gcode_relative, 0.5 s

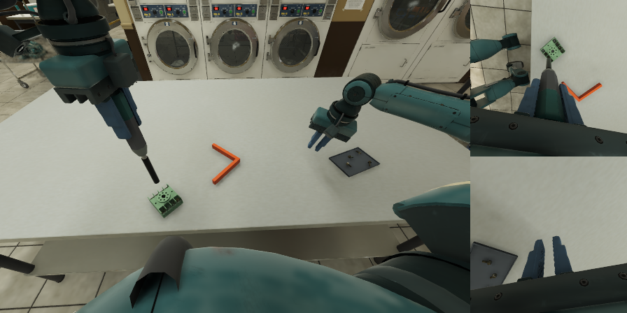R 436 -400 93, 19 10 -98, 62 76 20, 15. L 411 79 294, 0 0 -100, 92 -39 0, 28. Base. Head -17 46. Camera 106 -24 483, 66 -21 -72, -30 -95 0

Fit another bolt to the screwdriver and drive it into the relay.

T1 G91 G1 X1.6 Y-58.9 Z-2.7 A-0.5 B7.6 C-30.6 S12.6
T2 G91 G1 X0.0 Y0.0 Z0.0 A0.0 B0.0 C0.0 S0.0
